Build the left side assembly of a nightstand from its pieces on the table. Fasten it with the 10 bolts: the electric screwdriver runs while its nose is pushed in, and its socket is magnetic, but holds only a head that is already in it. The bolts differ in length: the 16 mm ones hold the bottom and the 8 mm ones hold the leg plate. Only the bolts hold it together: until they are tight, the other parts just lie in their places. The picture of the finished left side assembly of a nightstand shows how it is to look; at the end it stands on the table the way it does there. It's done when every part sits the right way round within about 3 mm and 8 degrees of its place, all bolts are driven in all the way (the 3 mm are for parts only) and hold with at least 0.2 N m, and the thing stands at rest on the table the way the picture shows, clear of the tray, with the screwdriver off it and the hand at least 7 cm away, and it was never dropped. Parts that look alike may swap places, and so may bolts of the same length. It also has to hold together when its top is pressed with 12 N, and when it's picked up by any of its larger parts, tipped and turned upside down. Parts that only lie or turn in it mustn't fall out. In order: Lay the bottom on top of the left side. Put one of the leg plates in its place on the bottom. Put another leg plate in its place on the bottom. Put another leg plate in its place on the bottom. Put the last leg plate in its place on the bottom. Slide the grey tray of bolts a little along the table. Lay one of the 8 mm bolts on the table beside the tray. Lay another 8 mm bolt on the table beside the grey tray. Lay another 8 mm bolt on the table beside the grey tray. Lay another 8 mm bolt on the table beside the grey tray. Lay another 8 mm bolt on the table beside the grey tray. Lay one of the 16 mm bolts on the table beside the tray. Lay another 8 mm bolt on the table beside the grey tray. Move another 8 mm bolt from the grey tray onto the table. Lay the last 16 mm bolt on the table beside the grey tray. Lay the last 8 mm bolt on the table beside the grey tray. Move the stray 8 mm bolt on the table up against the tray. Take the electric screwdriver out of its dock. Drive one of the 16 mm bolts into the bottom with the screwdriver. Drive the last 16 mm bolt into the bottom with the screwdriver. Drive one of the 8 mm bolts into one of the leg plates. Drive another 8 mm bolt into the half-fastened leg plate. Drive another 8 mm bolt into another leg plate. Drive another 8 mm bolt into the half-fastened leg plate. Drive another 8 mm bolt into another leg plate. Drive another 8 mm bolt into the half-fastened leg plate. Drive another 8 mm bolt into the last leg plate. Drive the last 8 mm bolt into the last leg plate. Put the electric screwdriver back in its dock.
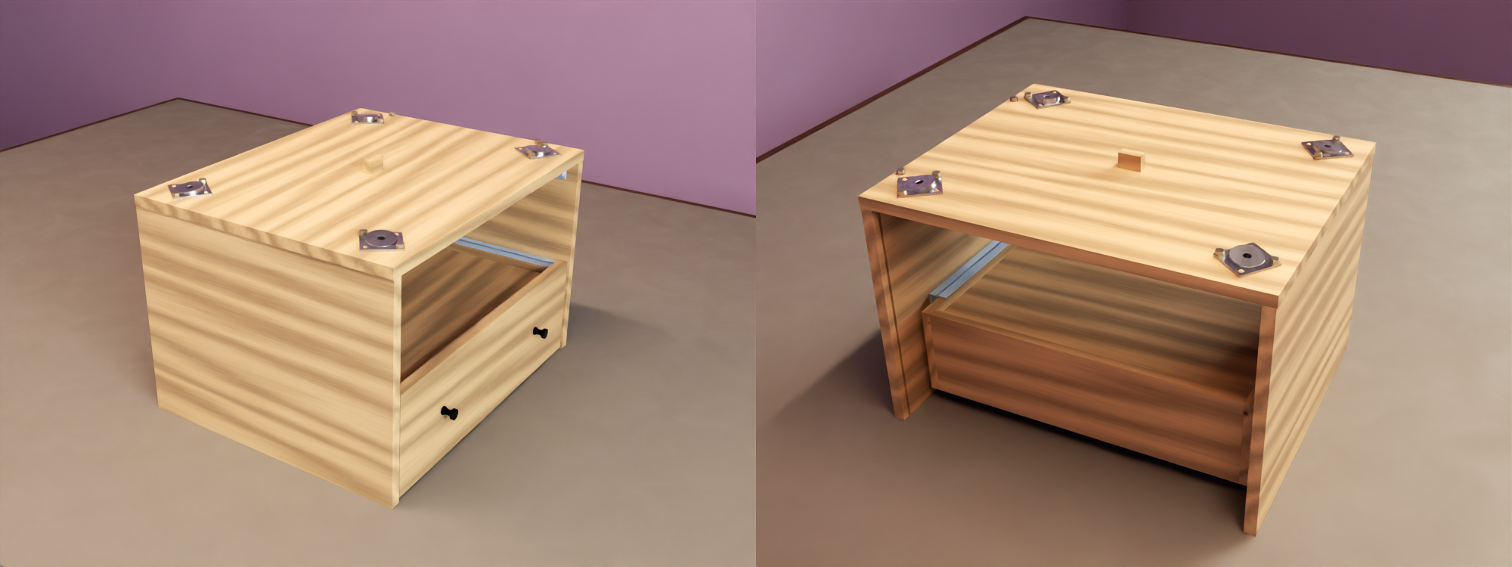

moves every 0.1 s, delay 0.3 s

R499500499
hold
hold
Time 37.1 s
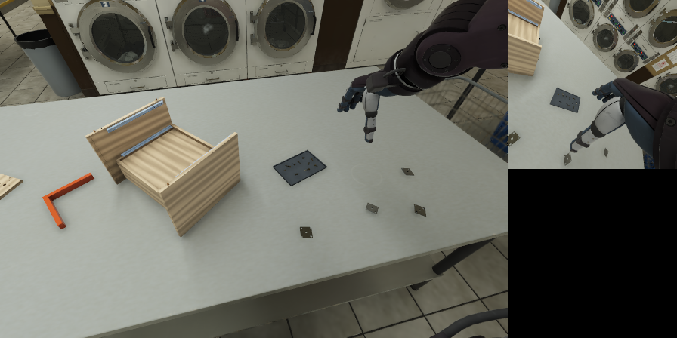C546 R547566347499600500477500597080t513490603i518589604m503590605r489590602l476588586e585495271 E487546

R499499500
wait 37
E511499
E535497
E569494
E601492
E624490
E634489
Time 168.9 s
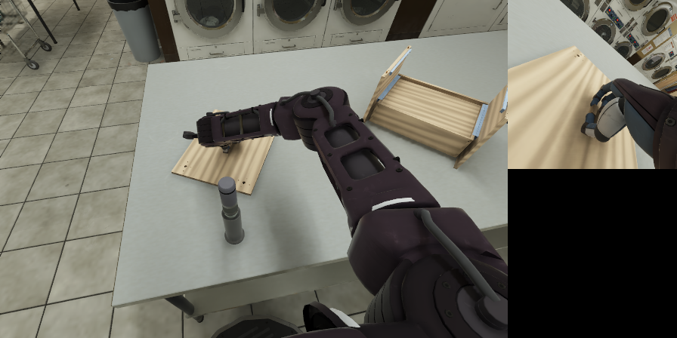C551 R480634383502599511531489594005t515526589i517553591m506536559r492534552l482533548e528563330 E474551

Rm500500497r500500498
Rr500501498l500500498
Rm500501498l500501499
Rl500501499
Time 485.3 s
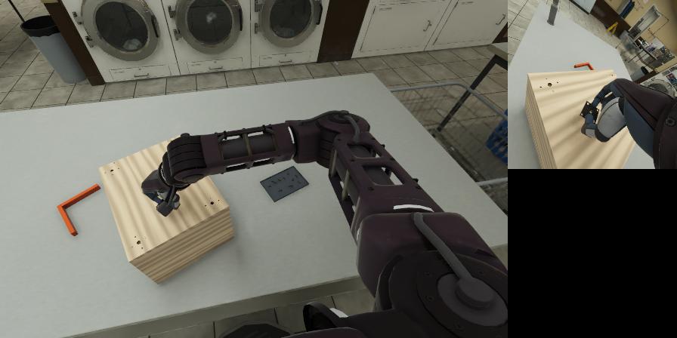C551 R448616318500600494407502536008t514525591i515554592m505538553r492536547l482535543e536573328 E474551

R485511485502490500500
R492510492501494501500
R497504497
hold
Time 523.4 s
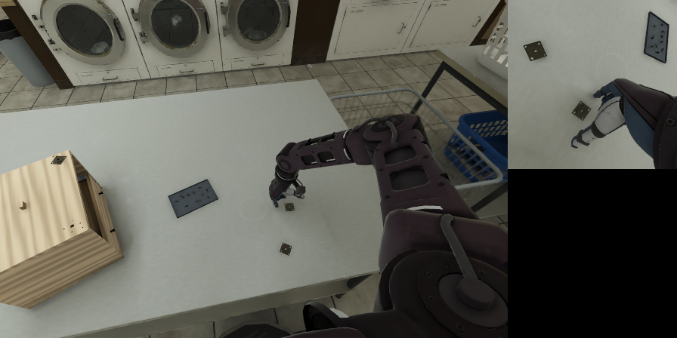C551 R527666352554584503416554495056t513492604i513587605m505536562r492534555l483533550e560571323 E474551

Rt500501501i499500500
R501500499502507502500t500508500i499492497
R502500500505519505500t501514495i500488491
R502501500507526508500t500512494i500488488
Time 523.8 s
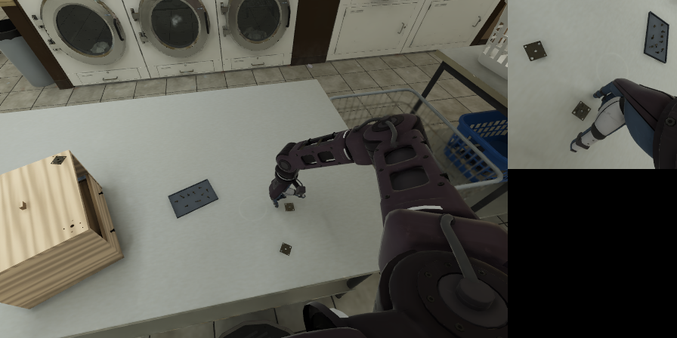C551 R527666352554584503416554495058t512490603i513585605m505536562r492534555l483533550e560571323 E474551

R502501499508528509500i501491489e517496494
R502500499508528509500i501490494
R502500500508529509500i501490498
R503500499508529509500t499495489i500495499
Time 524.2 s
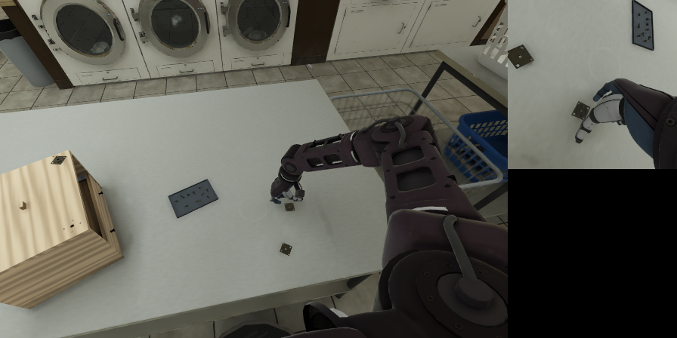C551 R528667352548587496414548517035t513506603i513572597m505536562r492534555l483533550e564571322 E474551

R503501499508529509500t500502488i501495500
R503501499508528509500t501509491i501496500
R502501499508528509500t501510495
R503501499509529508500t500509498i500498500
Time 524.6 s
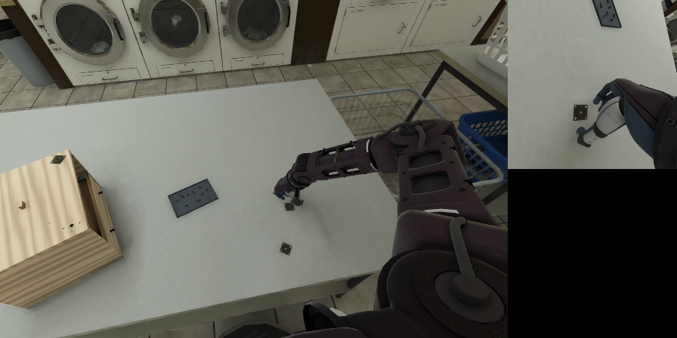C551 R528667352533594489424533556030t513506599i514561592m505536562r492534555l483533550e571570318 E474551

R503501498509529508500t500504499
R503501498508528509500
R502501498508528509500t501503500
R501504499507524507500t501504500
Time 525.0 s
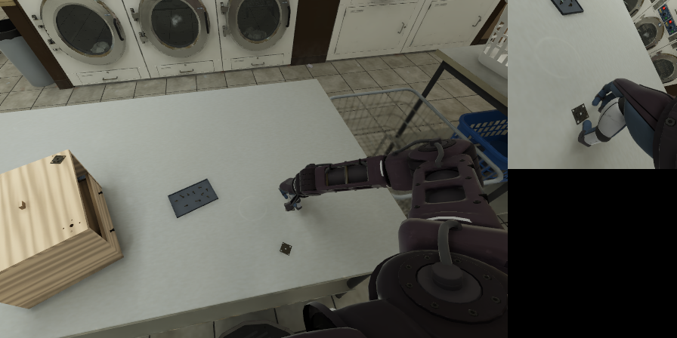C551 R528667352517598490451517586018t514516591i515557592m505536562r492534555l483533550e577575312 E474551

R499509499505517505500t500502500i500498499
R499509499503509503500t500505498i501493497m500500498r500500498l500500498
Rt500509497i502490496m500500497
Rt500500501i500503501m500500501r500500501l500500501
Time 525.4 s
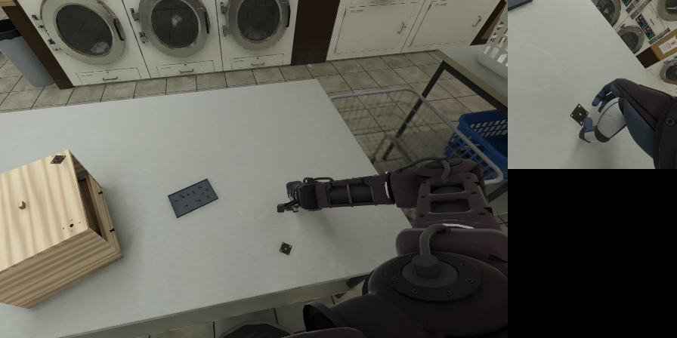C551 R529668352502600498486503599013t514520590i514557591m505536562r492534555l483533550e580581307 E474551

R500500499500500500500m500500502l500500501
hold
Ri499502501
hold
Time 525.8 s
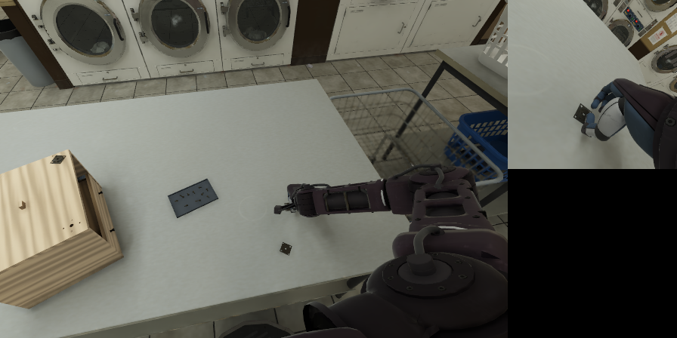C551 R529670352499600500494500600004t514526589i516550589m505536560r492534554l482532549e579584306 E474551

hold
hold
hold
R499499500
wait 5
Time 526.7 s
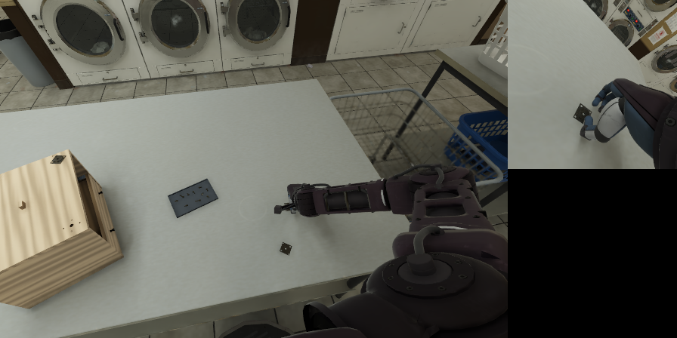C551 R529670352499600500494500600012t514522591i514557592m505536562r492534556l482533550e579584306 E474551

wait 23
R499500499
R499502498500499500500
R498505498500498500500
R498506498500498500500
R497505498500498500500
R498504498
R499504499
R499504500
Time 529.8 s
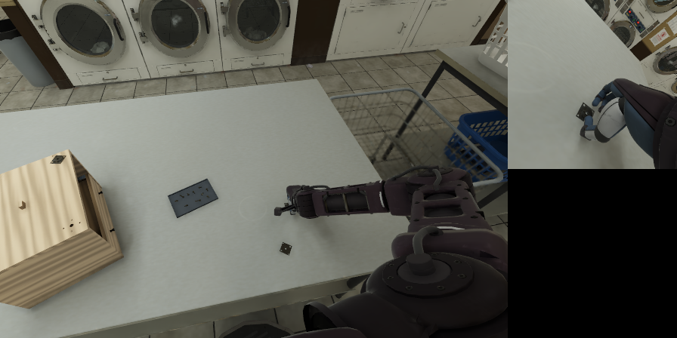C551 R528672352499600500492500600012t514522591i514557592m505536562r492534556l482533550e578585306 E474551

R499503500
R499502499e497499502
R499502499
R499502500
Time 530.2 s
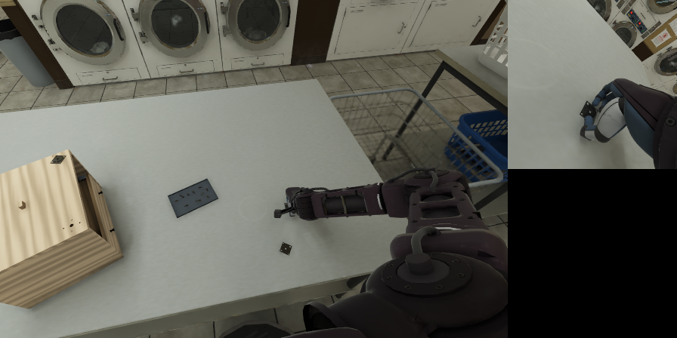C551 R528674351499600500491500600012t514522591i514557592m505536562r492534556l482533550e577586306 E474551

R500503499
R500503499
R500499499
hold
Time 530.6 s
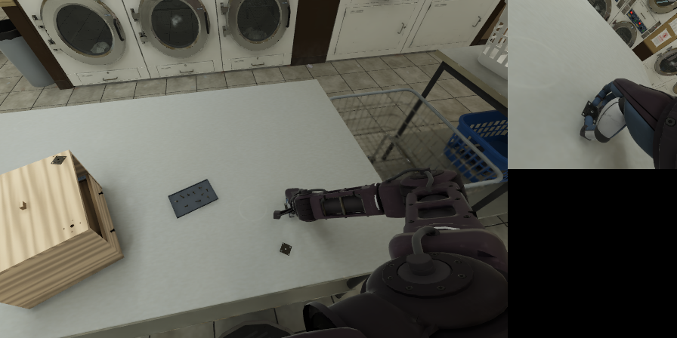C551 R528676351499600500491500600011t514522591i514556591m505536562r492534556l482533550e576586306 E474551

R499500500
R499500500
hold
hold
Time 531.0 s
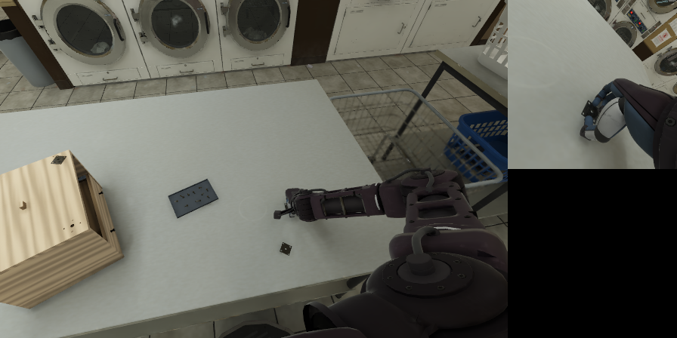C551 R528676351499600500491500600012t514522591i514557592m505536562r492534556l482533550e577586306 E474551

hold
Ri500501501
R499501499
R499502499t500502499i500499500
Rt501506498i501495498m500500499r500500499l500500499
R499502499500499499500t501510496i502492497m500500497r500500497l500500498
Rt501512495i502490496
R499502499m500500497r500500498l501500498
R499503499500500500500t500511496m500500497r500500498l501500498
Rr500500498
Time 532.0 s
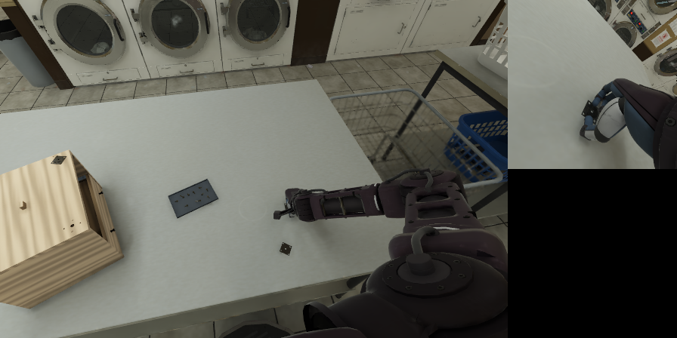C551 R528676352500600500491500600011t515522590i515556591m505536560r492534554l482533548e576587306 E474551

Rm500500497r499500498l500500498
R499502499r499500498l500500498
Rm500500498r500500498
Rm500501498r500501498l500501498
R499503499r500501498
hold
R499502499m500501499r500501499l500501499
Rt501511496
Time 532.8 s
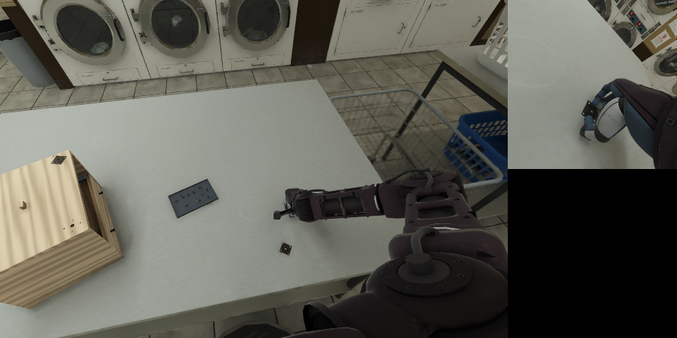C551 R528676352499600500491500600011t515522590i515556591m505537554r492534549l482533544e576587306 E474551

Rr500501499
R499503499l500501500
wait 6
Re508532464
hold
hold
R504500499t501508497i501493498
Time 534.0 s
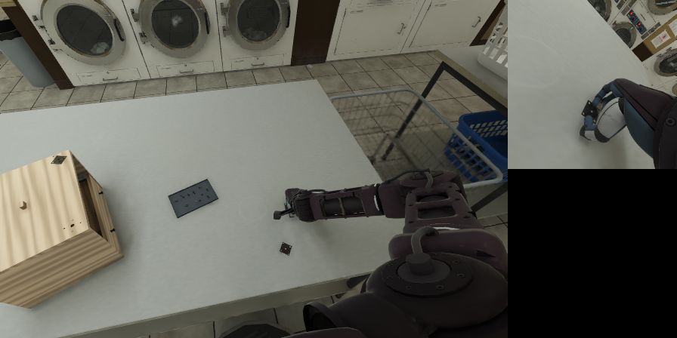C551 R528676352499600501491499600012t515522590i515556591m505538553r492536547l482535543e576587306 E474551

R505492500t499502499i500498499
R507484500t499500500i499500500
R504487500
hold
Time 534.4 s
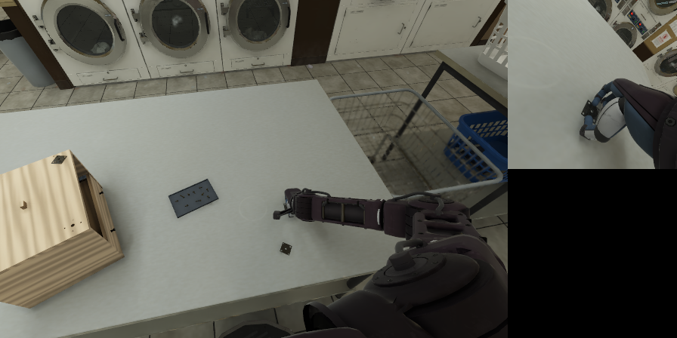C551 R528676352499600500491500600012t515522591i515556591m505538553r492536547l482535543e579594298 E474551

Ri501500500
hold
Rm500500501r500500501l500500501
Ri499500500m500499504l500499503
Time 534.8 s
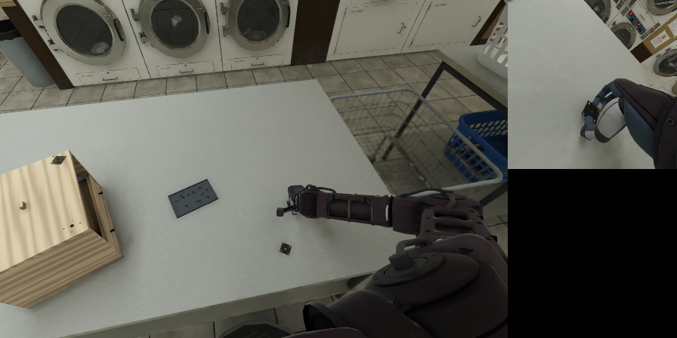C551 R530672352499600500491500600012t514522591i514556591m505538553r492536547l482535543e581591298 E474551

Rm500498506r500498505l500499502
Rm500499506r500499503l501498504
Rm500500505l500500503
Rr500500502
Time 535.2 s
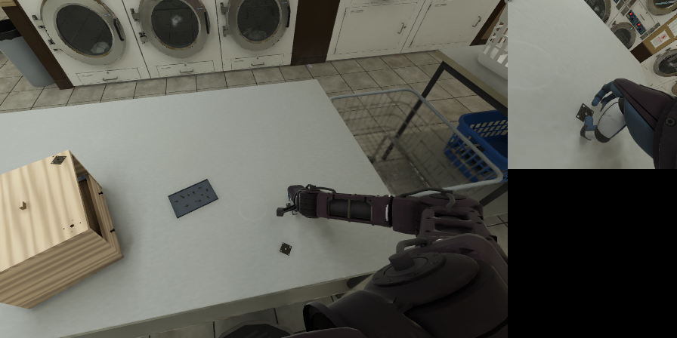C551 R530672352500600500491500600012t514522591i515556591m505538554r492536548l482535544e581591298 E474551

Rm500500502l500500501
Rl500500501
Rr500499503l501499502
hold
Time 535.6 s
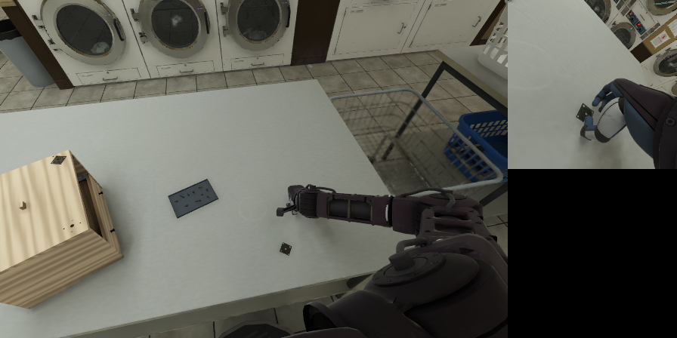C551 R530672352500600500491500600011t514522591i514556591m505537561r492534552l482534548e581591298 E474551

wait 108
R500499499
R503498500500498500500
R506498501500496500500
R505499501
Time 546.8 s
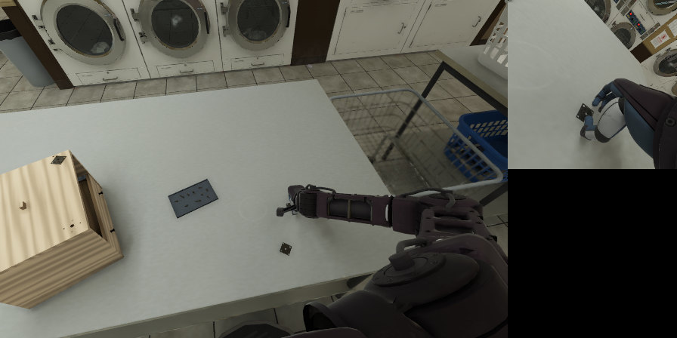C551 R530672352500600500491500600011t514522591i514556591m505537562r492533555l482533550e581591298 E474551

hold
R499499500500499500500
R499499500
R499499500500500500500
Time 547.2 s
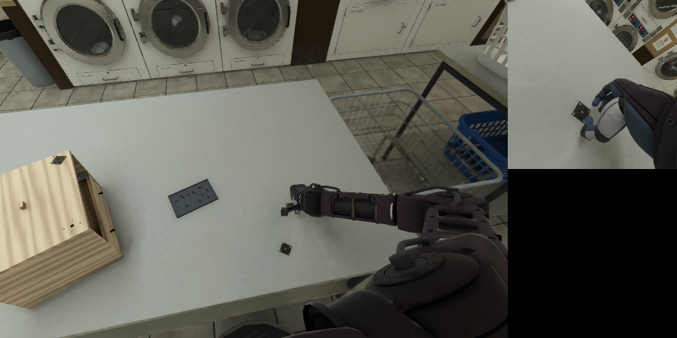C551 R532671352499600500487500599011t514522591i514556591m505537562r492533555l482533550e582590298 E474551

R500500499
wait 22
R498501499
R496502499
R495504499
R495504499
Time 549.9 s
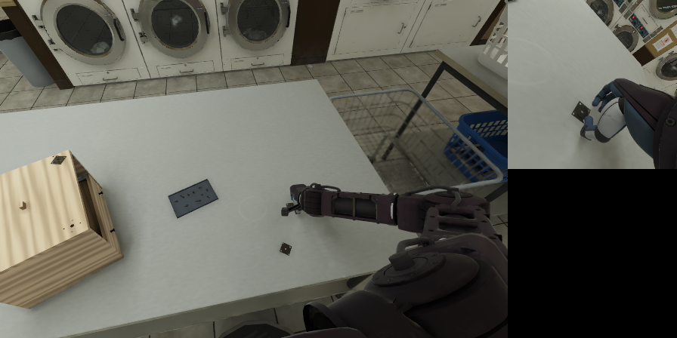C551 R532671352499600500487500599011t514522591i514556591m505537562r492533555l482533550e583589298 E474551

R496504499
R498504499
R499505499
R499505499
